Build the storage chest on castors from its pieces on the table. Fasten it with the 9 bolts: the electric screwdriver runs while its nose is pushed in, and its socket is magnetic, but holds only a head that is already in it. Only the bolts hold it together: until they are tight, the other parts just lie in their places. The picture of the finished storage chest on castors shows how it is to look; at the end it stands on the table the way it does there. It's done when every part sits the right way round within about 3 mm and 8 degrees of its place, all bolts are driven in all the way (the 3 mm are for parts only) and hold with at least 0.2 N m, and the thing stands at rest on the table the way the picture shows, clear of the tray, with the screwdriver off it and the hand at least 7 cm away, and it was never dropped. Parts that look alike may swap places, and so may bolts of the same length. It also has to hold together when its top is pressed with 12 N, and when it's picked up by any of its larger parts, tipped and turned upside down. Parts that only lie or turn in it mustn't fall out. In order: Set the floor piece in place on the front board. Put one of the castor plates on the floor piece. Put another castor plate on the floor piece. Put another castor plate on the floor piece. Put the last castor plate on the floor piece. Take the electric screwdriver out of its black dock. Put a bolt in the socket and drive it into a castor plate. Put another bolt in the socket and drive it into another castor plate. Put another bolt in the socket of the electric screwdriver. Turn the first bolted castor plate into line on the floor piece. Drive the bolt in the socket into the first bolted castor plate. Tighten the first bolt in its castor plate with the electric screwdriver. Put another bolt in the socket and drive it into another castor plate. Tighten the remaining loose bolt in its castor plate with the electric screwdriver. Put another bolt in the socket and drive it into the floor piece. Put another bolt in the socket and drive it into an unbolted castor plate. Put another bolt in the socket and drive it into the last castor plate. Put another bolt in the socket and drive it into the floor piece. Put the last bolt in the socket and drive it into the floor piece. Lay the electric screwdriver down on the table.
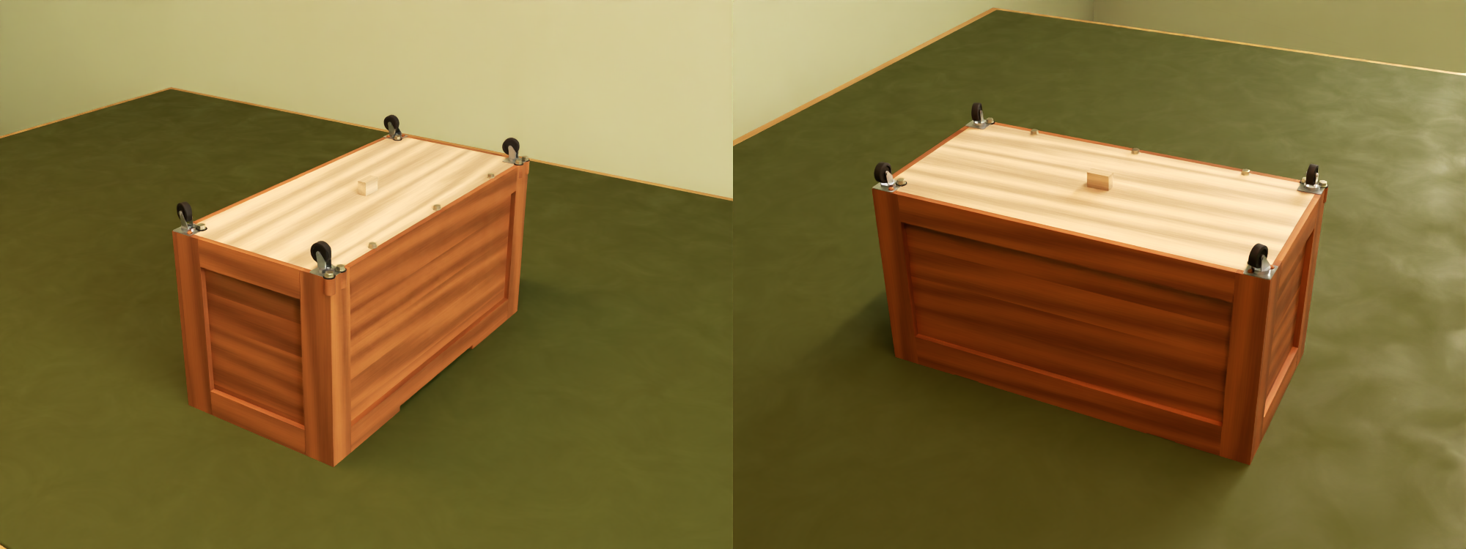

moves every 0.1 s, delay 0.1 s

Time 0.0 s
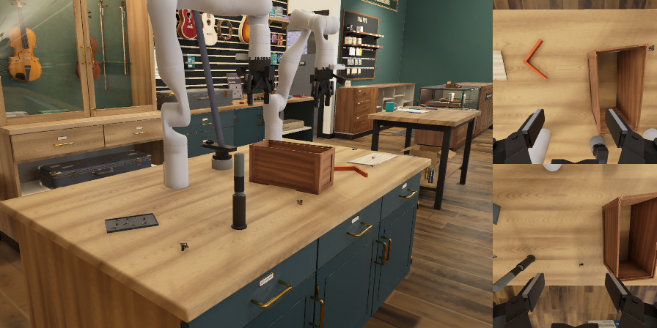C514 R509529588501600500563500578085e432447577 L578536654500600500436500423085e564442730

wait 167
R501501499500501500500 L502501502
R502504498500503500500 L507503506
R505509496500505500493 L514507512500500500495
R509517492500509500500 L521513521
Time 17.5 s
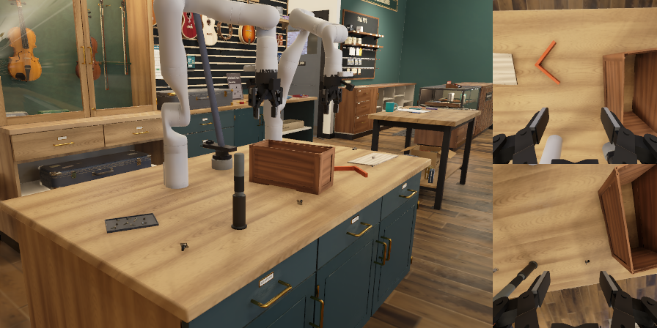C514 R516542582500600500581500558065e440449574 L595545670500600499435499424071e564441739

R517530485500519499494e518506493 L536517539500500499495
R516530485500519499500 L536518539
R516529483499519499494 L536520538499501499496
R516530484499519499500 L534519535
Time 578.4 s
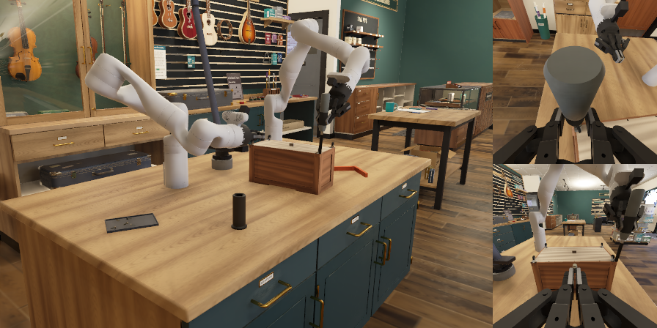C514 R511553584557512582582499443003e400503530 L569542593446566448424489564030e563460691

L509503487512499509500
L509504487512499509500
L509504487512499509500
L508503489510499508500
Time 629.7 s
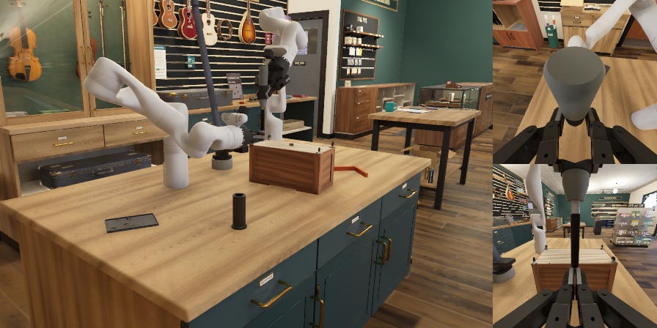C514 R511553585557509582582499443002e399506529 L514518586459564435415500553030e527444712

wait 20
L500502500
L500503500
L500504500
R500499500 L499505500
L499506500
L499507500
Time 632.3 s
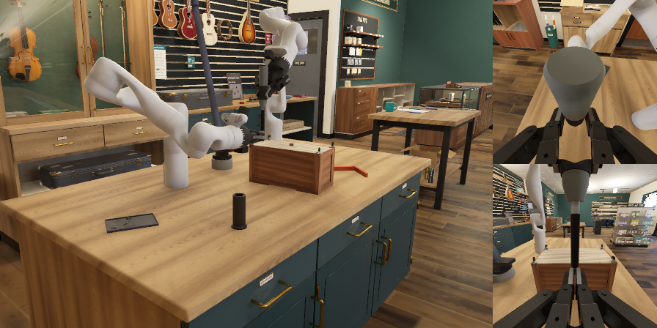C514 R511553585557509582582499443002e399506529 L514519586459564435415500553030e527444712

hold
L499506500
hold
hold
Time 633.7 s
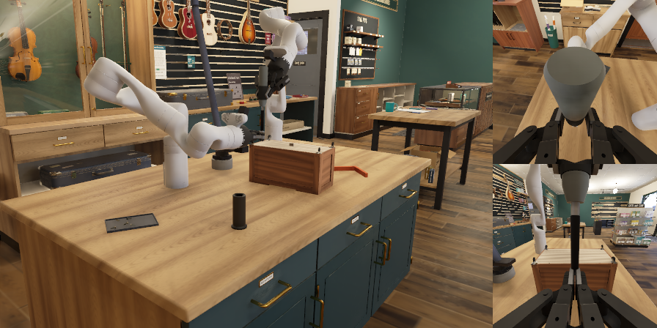C514 R511553585557508582582499443002e399506529 L514519586459564435415500553030e527444712

hold
hold
hold
hold
L500500501
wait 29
R500500499500500500514
R500500499500500500503 L500499501
hold
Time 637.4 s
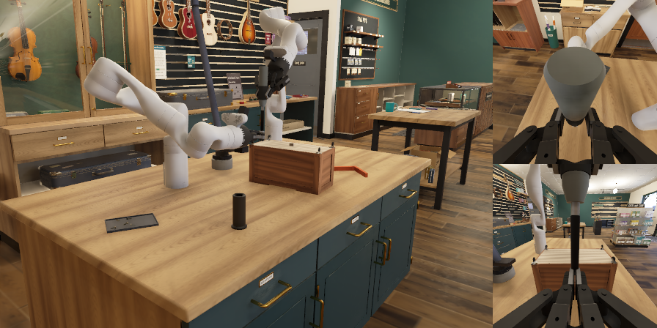C514 R511553585557509582582499443013e400506529 L514519586459564435415499553030e527444712

hold
R499500499 L499497501
R496501495 L499495501
R492502489 L500492504
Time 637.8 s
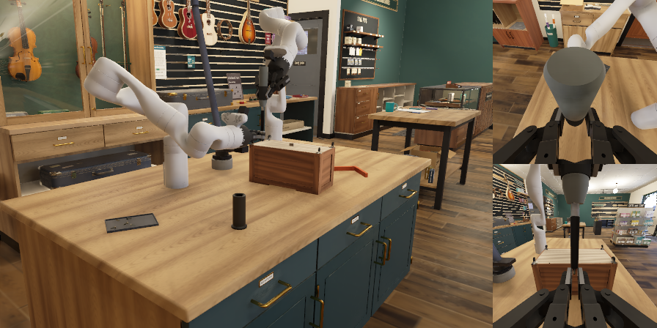C514 R511553585556508582582499443008e399506529 L514519586459565436415499553030e527444712

R484505480498500502500 L498494516501501500500
R474508474495500505500 L496500529500502500500
R465514472491500508500 L494507540500503500500
R459519475488500511500 L494508544500504500500
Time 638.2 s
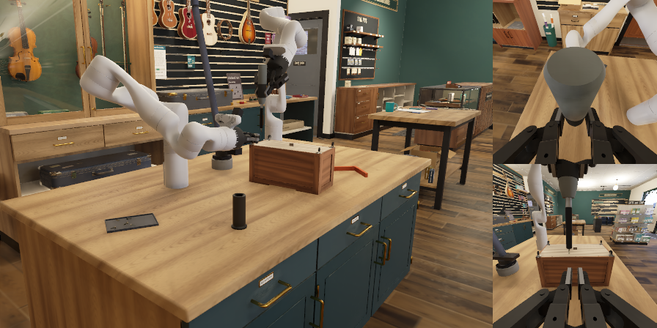C514 R502556576557515581582500443008e393501533 L513518595458565437416499555030e529441721

R456520478486500513500 L494509546500504500500
R455520477485500514500 L493513547500504500500
R455520476485500514500 L493513547500504500500
R454520474485500513500 L495511547501504500500
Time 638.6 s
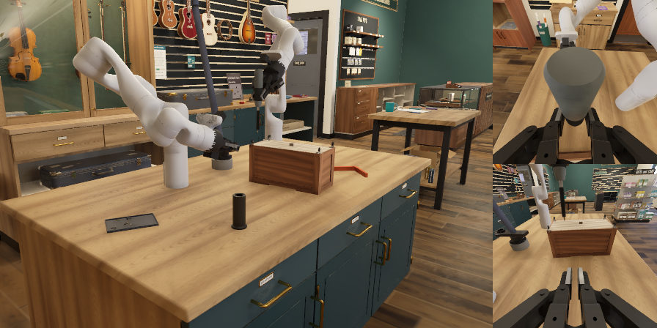C514 R484564566552540575581503442008e388487543 L510523614454564439420499560030e533437736

R455519472484501513500 L497511546501503500500
R456519471484501514500 L497512543501503500500
R455520472484501514500 L495516533500503500500
R453521472484501514500 L495519521
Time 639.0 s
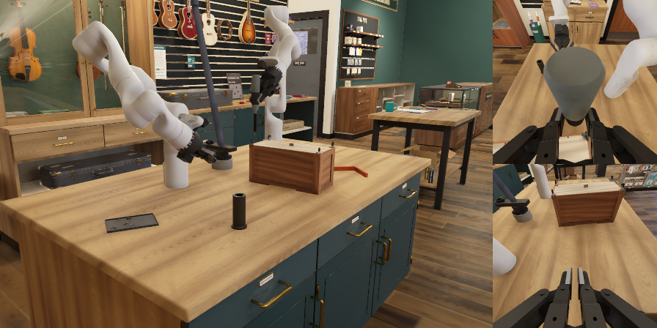C514 R466572554544564563579505439008e387476553 L508528633451565441422499563030e536436748

R452522473484501513500 L497518510501501500500
R452521474484501513500 L499512503
R454519474484502513500 L500506500
R456516474484502513500
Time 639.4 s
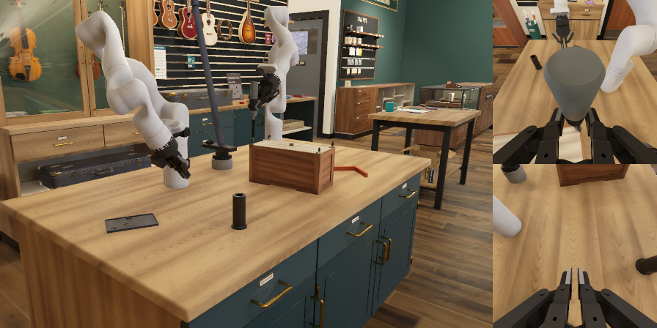C514 R445581543532583546577505436008e386468561 L507534636451565442423499564030e535436746

R455517474484502513500
R452518473484502513500 L500499499
R451519474484502513500
R453519475484502512500 L500500500
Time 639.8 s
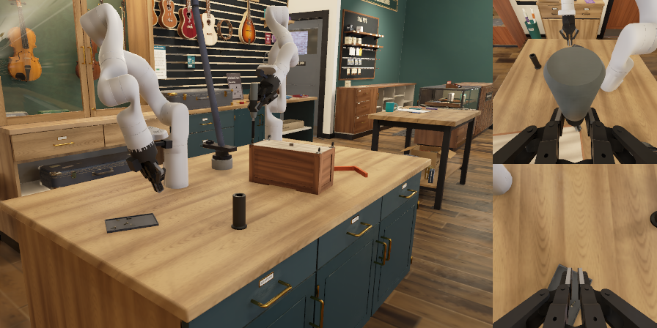C514 R426589532517595525574505433008e387463568 L507535636451565442423499564030e535436746

R458517477484502511500
R463515479485502510500
R474518485489501507500
R485523491493501505500
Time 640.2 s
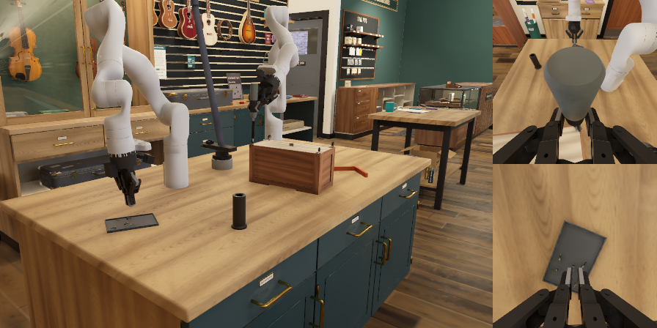C514 R409596523503600504572501430008e388460570 L507535636451565442423499564030e535436746

R495521496
R500515499
R502508501
R502503500
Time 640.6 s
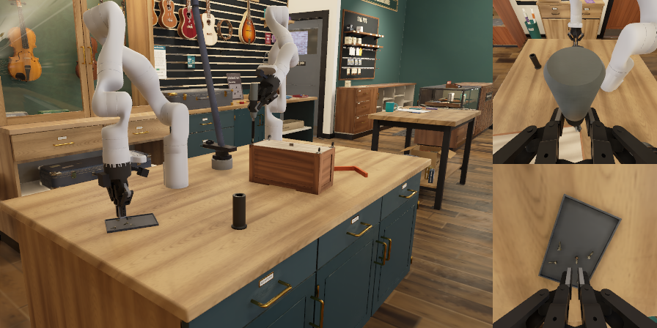C514 R406604521500600500571500430008e389463567 L507535636451565442423499564030e535436746

hold
hold
hold
hold
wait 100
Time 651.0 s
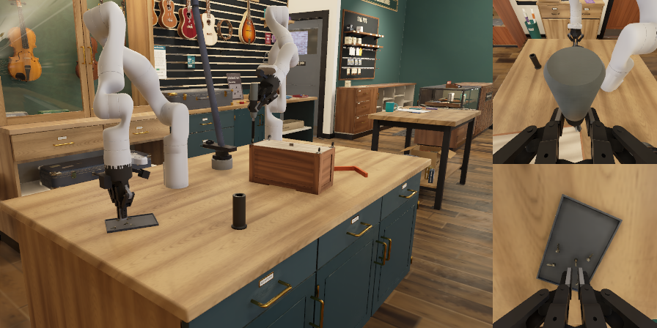C514 R406604521500600500571500430008e389463567 L507535636451565442423499564030e535436746

hold
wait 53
R500502500 L498500501
R499505500500499500500 L494502503499500499500
R500509501500498500500 L491505505
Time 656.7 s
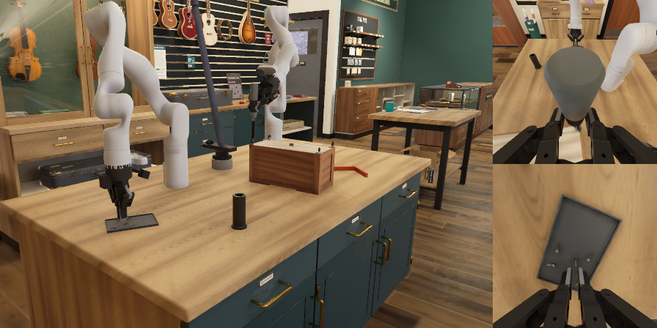C514 R406604521500600500571500430008e389463566 L507535636451565442423499564030e535436746

R500511500499498500500 L493507504
R501511500499498500500 L497506502
R501508501
R501505501
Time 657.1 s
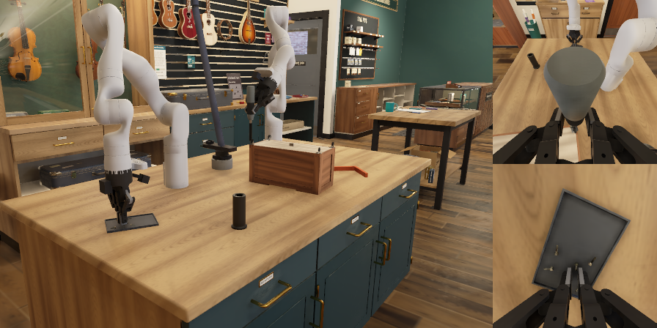C514 R406609521500600499573500432008e389465564 L504538638451565442423500564030e535436746

hold
hold
R500502501500500500497
hold
hold
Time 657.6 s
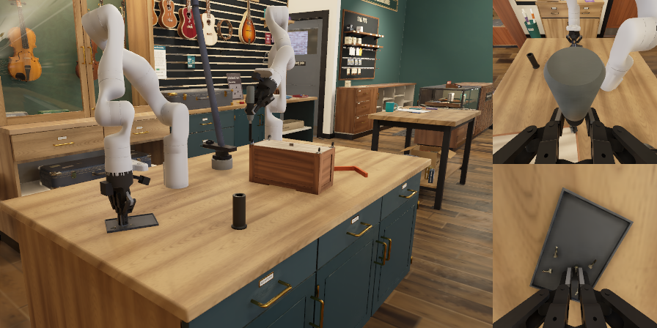C514 R406609521499600499573500432002e389465563 L504538638451565442423500564030e535436746

R500502500
hold
L500500500
hold
hold
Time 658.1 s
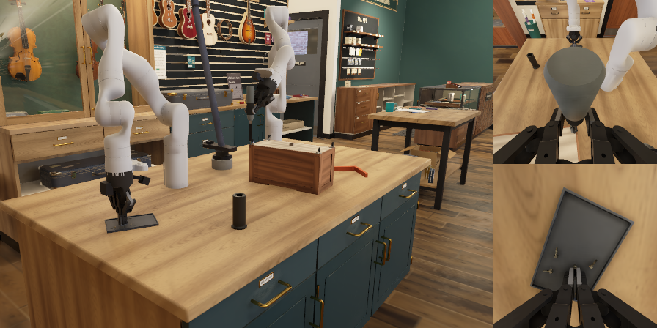C514 R406609521499600499574500432002e389465563 L504538638451565442423500564030e535436746

hold
hold
hold
hold
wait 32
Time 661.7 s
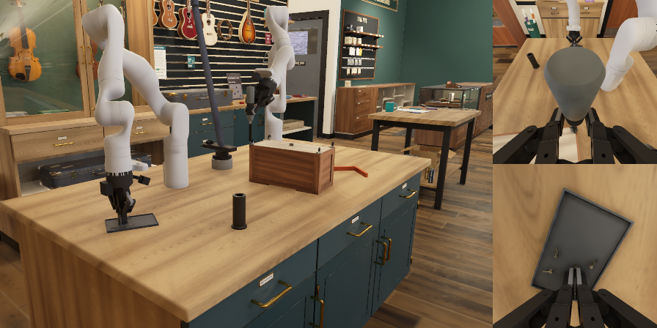C514 R406609521500600499574500432002e389465563 L504538638451565442423500564030e535436746

hold
hold
hold
hold
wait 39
